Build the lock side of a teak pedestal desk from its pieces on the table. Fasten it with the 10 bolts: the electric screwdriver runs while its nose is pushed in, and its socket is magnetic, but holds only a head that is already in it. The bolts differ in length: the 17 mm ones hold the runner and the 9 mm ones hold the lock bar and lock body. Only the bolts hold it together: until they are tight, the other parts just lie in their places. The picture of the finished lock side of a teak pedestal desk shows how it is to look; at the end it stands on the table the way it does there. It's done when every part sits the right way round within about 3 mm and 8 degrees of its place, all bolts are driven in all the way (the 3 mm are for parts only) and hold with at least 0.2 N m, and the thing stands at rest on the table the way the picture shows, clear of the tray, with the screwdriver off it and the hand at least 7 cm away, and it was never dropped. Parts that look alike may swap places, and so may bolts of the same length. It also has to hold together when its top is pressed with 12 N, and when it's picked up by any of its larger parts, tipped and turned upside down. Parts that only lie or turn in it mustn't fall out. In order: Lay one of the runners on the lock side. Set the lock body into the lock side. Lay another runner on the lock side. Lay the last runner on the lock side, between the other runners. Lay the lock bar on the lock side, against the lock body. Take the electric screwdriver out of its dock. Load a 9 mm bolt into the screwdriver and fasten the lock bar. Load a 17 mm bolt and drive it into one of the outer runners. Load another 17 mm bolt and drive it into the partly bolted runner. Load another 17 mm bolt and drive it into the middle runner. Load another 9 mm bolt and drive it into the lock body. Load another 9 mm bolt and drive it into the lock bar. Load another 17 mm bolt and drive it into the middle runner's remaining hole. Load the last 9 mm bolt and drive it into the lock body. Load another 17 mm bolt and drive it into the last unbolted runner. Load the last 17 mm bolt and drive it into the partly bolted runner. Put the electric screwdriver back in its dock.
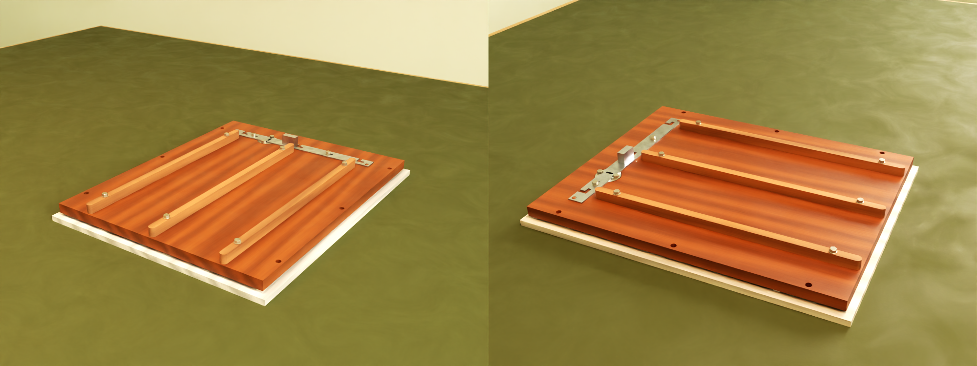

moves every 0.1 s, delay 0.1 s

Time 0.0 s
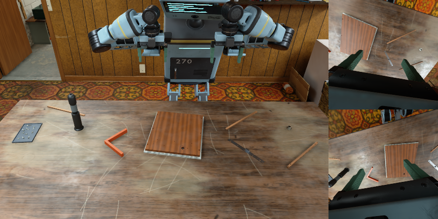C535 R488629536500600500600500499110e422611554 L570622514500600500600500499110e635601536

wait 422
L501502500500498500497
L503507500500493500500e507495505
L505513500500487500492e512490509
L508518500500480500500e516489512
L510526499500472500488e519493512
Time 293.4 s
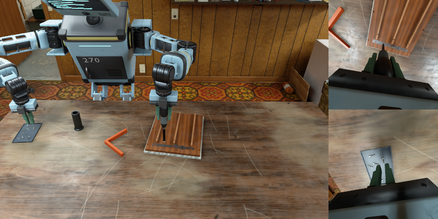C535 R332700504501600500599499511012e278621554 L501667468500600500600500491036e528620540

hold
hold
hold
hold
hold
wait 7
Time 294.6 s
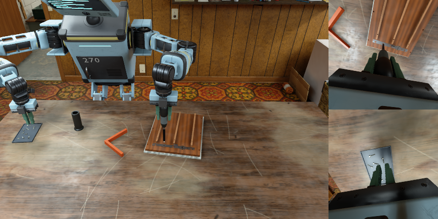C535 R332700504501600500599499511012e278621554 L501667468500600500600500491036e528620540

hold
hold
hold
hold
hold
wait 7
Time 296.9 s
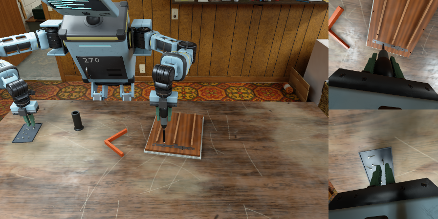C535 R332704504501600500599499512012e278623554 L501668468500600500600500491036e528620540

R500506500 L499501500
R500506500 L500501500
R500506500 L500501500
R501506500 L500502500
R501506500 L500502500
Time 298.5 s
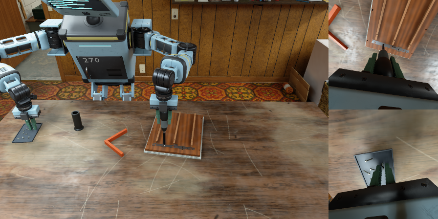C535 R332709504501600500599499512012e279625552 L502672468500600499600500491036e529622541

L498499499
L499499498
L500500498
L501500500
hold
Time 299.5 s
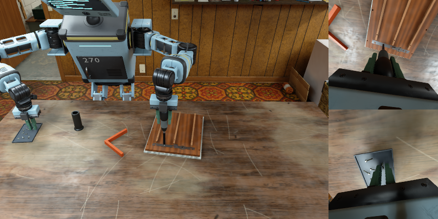C535 R332709504501600500599499512012e279625552 L501672468500600500600500491036e528622540

L500500500
hold
hold
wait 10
R500501500500500500488
hold
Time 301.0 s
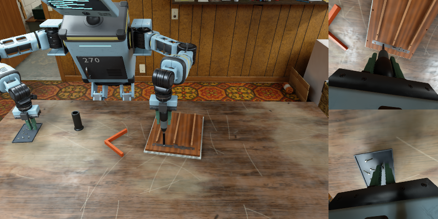C535 R332709504501600500599499512012e279625552 L501673468500600500600500491036e528622540

hold
hold
hold
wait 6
L500502500
L500504500
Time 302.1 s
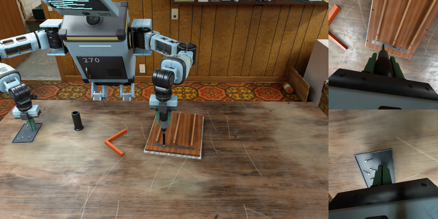C535 R332709504501600500599499512002e279625552 L501673468500600500600500491036e528623540

L500506500
L500508500
hold
hold
L500506501
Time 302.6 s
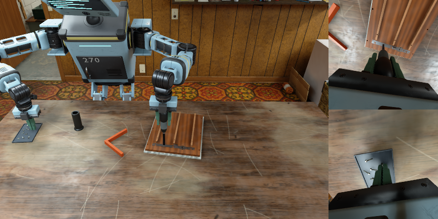C535 R332709504501600500599499512002e279625552 L501674468501600499600499491036e528623540

L500507501
hold
R500501500
L500507501
hold
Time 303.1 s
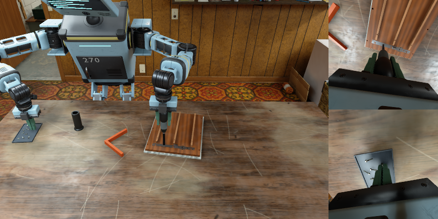C535 R332709504501600500599499512002e279625552 L501674468501600498600499491036e528623541

hold
L500508500
hold
hold
hold
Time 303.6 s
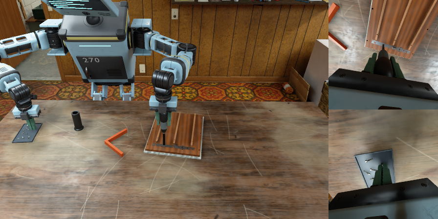C535 R332709504501600500599499512002e279625552 L501674468501600499600499491036e528623540

hold
hold
hold
L500507501
hold
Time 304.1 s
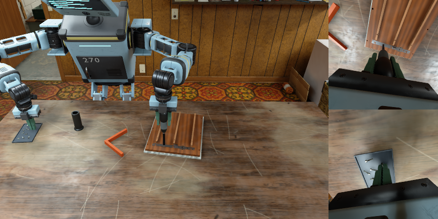C535 R332709504501600500599499512002e279625552 L501674468501600499600499491036e528623541

L500508501
hold
hold
hold
hold
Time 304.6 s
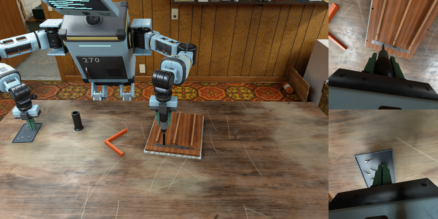C535 R332709504501600500599499512002e279625552 L501674468501600498600499491036e528623541

hold
hold
hold
hold
hold
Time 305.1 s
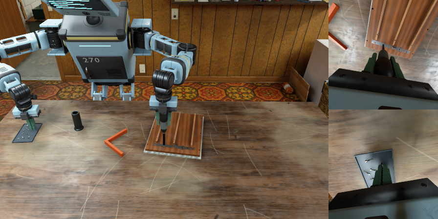C535 R332709504501600500599499512002e279625552 L501674468501600499600499491036e528623541

hold
hold
hold
hold
hold
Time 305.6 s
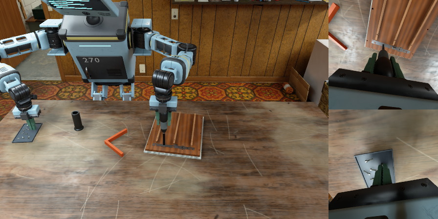C535 R332709504501600500599499512002e279625552 L501674468501600499600499491036e528623541

hold
hold
hold
hold
hold
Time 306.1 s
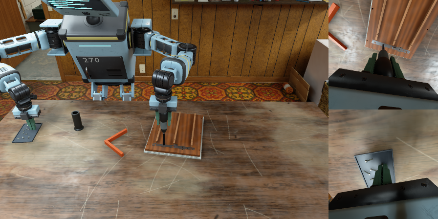C535 R332709504501600500599499512002e279625552 L501674468501600498600499491036e528623541

hold
hold
hold
hold
hold
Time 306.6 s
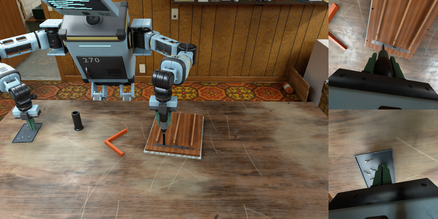C535 R332709504501600500599499512002e279625552 L501674468501600498600499491036e528623541

hold
hold
hold
hold
hold
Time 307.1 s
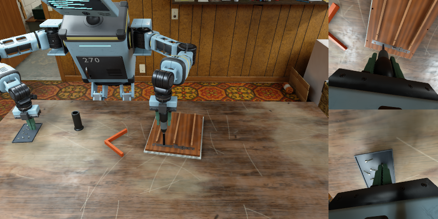C535 R332709504501600500599499512002e279625552 L501674468501600498600499491036e528623541

hold
hold
hold
hold
hold
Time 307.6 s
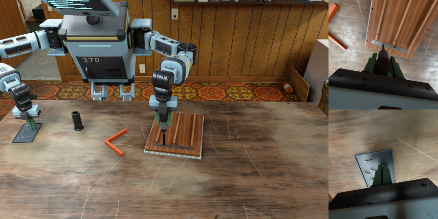C535 R332709504501600500599499512002e279625552 L501674468501600498600499491036e528623541

hold
hold
hold
hold
hold
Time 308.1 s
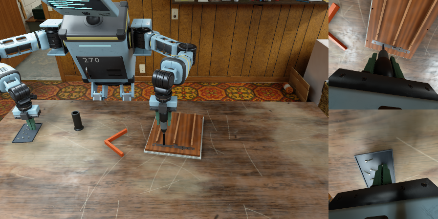C535 R332709504501600500599499512002e279625552 L501674468501600499600499491036e528623541

hold
hold
hold
hold
Le494539498
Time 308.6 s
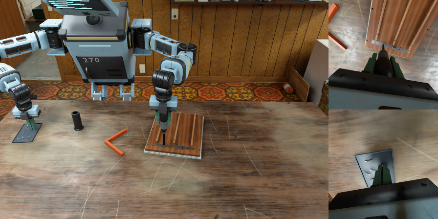C535 R332709504501600500599499512002e279625552 L501674468501600498600499491036e528623541

hold
L501509501
hold
L501508501
L501508502
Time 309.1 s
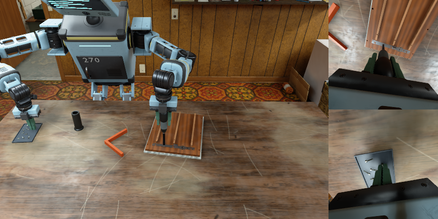C535 R332709504501600500599499512002e279625552 L501674468500600498600499491036e527632540

hold
L500508503
L499508502
L499508500
hold
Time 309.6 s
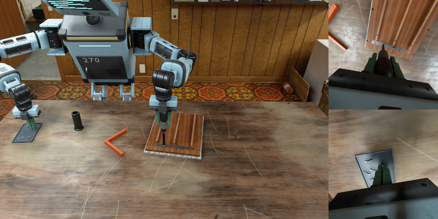C535 R332709504501600500599499512002e279625552 L501674468500600498600499491036e527632540

L501509500
hold
L502508502
L501508502
L500508502
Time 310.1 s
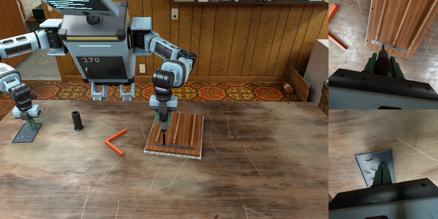C535 R332709504501600500599499512002e279625552 L501674468500600498600500491036e528632541

L499508502
L499508501
L500509500
hold
L501508501
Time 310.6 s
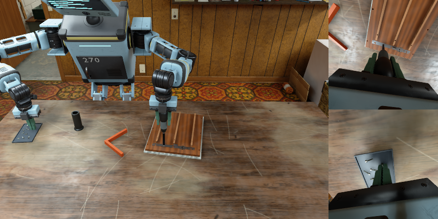C535 R332709504501600500599499512002e279625552 L501674468501600498600499491036e527632540

hold
hold
hold
L500509501
hold
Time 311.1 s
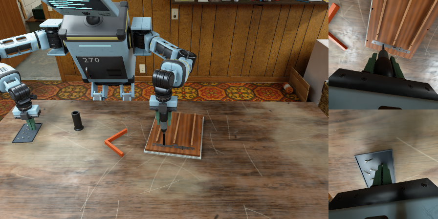C535 R332709504501600500599499512002e279625552 L501674468500600498600499491036e527632541

L500508501
hold
hold
hold
hold
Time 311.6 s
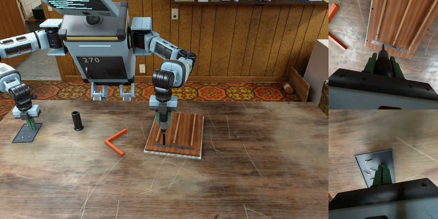C535 R332709504501600500599499512002e279625552 L501674468500600498600499491036e527632540

L500509501
hold
hold
L500508501
hold
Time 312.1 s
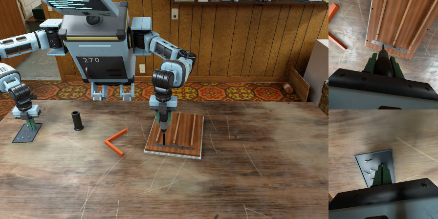C535 R332709504501600500599499512002e279625552 L501674468501600498600499491036e527632540

hold
hold
hold
hold
L500509501
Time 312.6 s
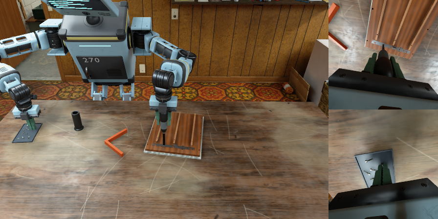C535 R332709504501600500599499512002e279625552 L501674468500600498600499491036e527632540

hold
hold
L500508501
hold
hold
